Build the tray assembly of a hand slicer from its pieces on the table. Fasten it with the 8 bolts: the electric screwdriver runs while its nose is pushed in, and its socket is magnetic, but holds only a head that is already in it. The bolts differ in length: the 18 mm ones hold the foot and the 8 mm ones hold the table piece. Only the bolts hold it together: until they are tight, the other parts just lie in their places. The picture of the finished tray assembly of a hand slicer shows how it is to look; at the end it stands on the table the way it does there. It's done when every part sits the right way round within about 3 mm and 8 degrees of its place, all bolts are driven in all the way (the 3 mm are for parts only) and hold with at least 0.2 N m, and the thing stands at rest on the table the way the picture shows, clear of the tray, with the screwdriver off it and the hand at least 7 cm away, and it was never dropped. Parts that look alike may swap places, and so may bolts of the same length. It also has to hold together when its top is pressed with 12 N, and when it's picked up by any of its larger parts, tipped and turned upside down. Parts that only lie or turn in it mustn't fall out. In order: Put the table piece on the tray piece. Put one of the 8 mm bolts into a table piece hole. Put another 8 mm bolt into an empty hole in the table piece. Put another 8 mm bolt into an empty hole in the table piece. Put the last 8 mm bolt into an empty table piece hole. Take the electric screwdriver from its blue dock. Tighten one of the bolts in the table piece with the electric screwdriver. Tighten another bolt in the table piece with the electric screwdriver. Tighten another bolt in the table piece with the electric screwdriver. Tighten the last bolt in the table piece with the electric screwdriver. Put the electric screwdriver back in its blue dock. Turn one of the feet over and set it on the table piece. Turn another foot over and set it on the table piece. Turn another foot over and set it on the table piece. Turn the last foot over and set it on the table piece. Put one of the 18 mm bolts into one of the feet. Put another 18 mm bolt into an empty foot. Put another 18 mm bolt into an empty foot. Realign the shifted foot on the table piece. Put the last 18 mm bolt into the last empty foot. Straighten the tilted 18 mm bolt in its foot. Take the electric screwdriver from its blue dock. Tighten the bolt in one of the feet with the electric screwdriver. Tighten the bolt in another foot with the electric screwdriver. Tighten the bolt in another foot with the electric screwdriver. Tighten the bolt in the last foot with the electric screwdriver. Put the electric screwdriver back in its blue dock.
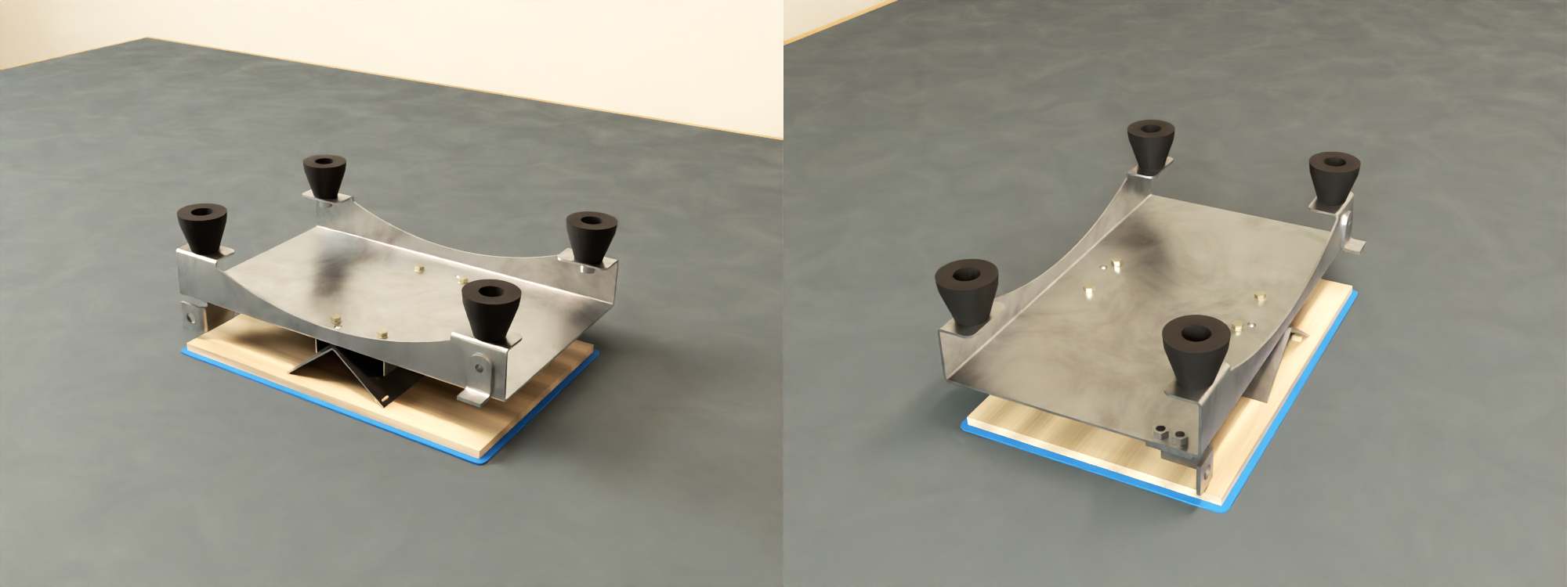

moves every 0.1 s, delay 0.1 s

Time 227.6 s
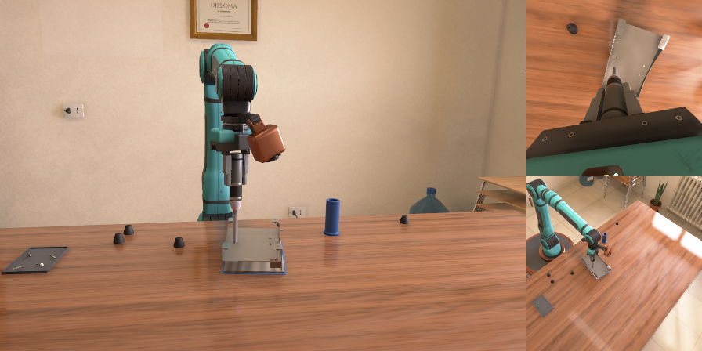C512 R484556501499600500587501550030

R500502502
hold
R500503502
R500504501
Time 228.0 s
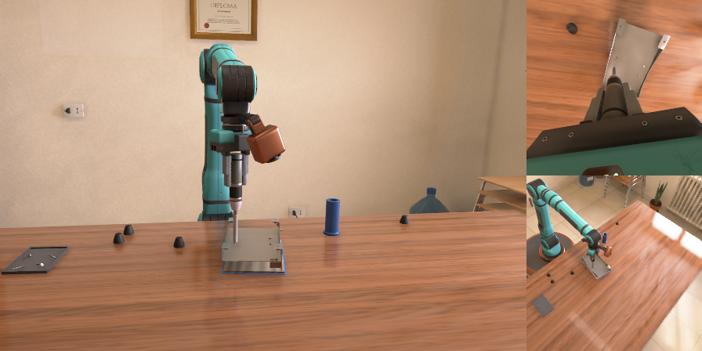C512 R484557501500600500587500550030

R500505501
hold
R500504501
R500504501
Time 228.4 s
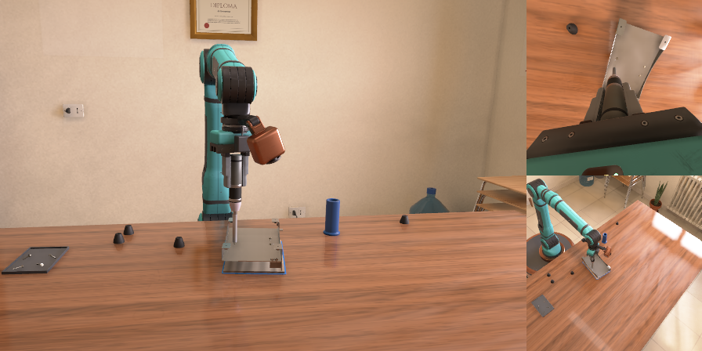C512 R484557501499600500587501550030

hold
hold
hold
hold
